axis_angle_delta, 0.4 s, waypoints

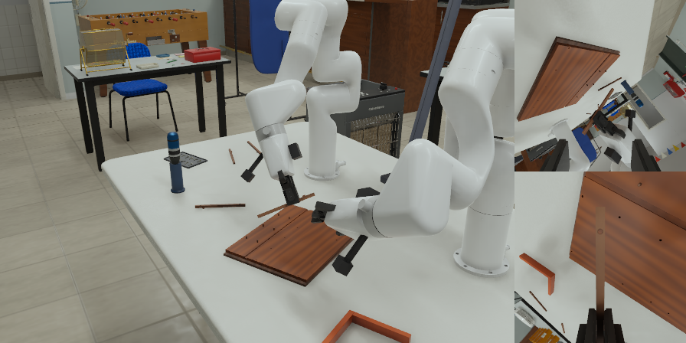R 416 30 155, 0 58 -81, -63 -63 -45, 6. L 468 268 203, 1 -88 -47, 79 -28 54, 56. Camera 1018 978 688, -44 -81 -39, -88 48 -3

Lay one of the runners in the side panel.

right position: -2.4 2.7 -4.0; rotation: -0.81 0.22 -0.55 29.5; gripper: 0.0
left position: -1.5 7.8 -1.4; rotation: 0.51 0.72 0.48 22.6
